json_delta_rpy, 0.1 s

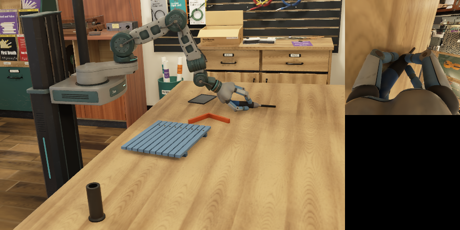R 741 248 791, 79 29 -54, 60 -53 60, 29, tips 0 -27 158, 21 0 155, 0 21 155, -25 0 157. Base. Camera 994 -1666 1400, -30 90 -32, 95 30 -5

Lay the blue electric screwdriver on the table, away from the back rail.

{"arm": {"grip": 0.20, "thumb": {"thumb_x": 0.0, "thumb_y": 2.0, "thumb_z": -0.6}, "index": {"index_x": -1.6, "index_y": 0.0, "index_z": 0.2}, "middle": {"middle_x": 0.0, "middle_y": -1.5, "middle_z": 0.1}, "ring": {"ring_x": 1.0, "ring_y": 0.0, "ring_z": -0.7}}}
